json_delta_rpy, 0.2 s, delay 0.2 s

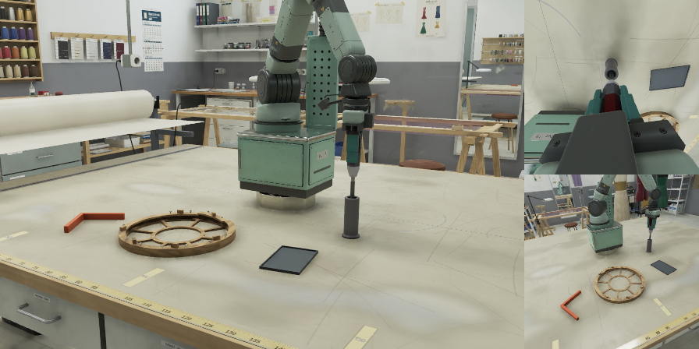R 202 317 218, 0 -1 -100, 98 21 0, 32. Camera 1460 827 465, -83 -52 -22, -53 85 0

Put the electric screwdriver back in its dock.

{"arm": {"position": {"x": 0.2, "y": -0.3, "z": -15.4}, "grip": 0.01}}
